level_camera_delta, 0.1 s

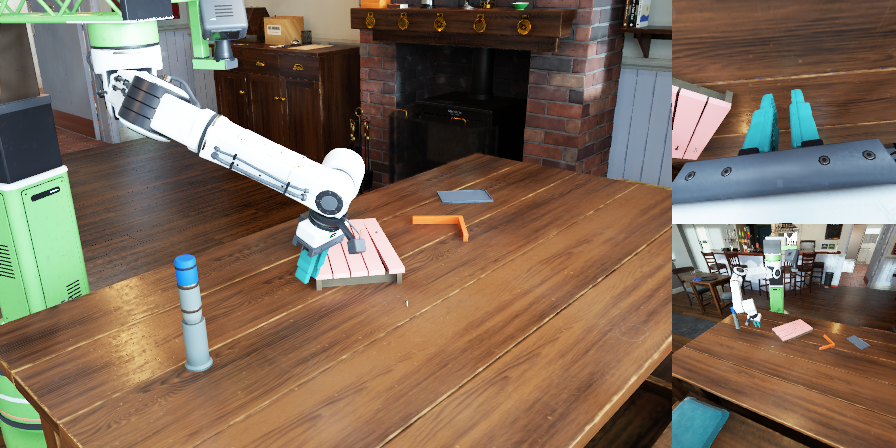R -70 526 1101, -31 92 22, -61 -1 -79, 18. Base. Camera 625, -1 36 93, 100 3 0

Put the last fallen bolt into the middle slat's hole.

R544497514493524493500 B500500500
